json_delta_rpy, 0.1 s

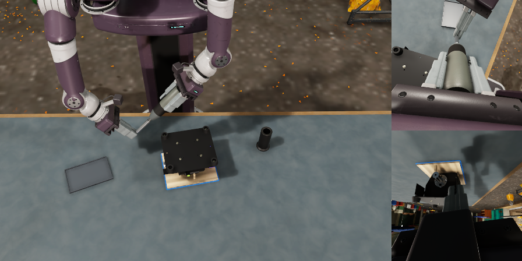R 434 -86 128, 7 65 -76, -98 -12 -19, 2. L 400 38 238, 21 -69 -70, -95 -30 1, 35. Base. Camera 1145 117 1101, -59 1 -81, 2 100 -1

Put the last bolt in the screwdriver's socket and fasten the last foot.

{"right": {"grip": 0.00}, "left": {"grip": 0.28}}
